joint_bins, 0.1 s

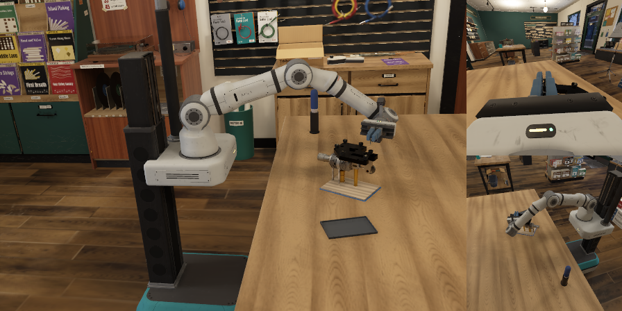R joints -8 67 59 -76 112 -54, 686 -118 204, -32 -95 3, -95 32 5, 6. Torso joints 455. Base. Camera 529 -1617 758, -19 91 -38, 98 18 -7

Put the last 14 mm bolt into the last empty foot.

127 128 131 127 127 130 0 128 128 128 128
